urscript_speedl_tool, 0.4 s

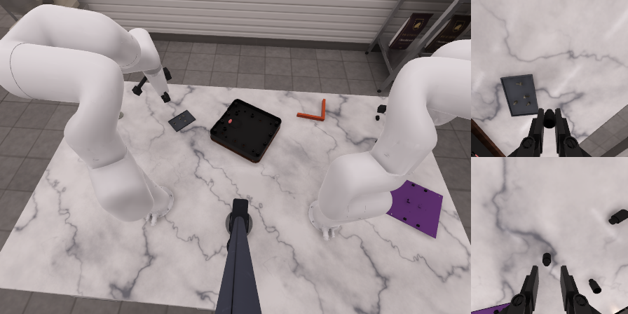R 667 718 465, 0 100 0, 76 0 65, 32. L -320 669 638, 0 100 0, -55 0 83, 15. Camera 787, 0 90 44, 100 0 0

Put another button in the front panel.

speedl(in_tool([0.000, 0.000, 0.000, 0.00, 0.00, 0.00]), a=5) # right
rq_move(164) # right
speedl(in_tool([-0.105, -0.195, 0.001, -0.01, 0.00, 0.24]), a=5) # left
rq_move(255) # left
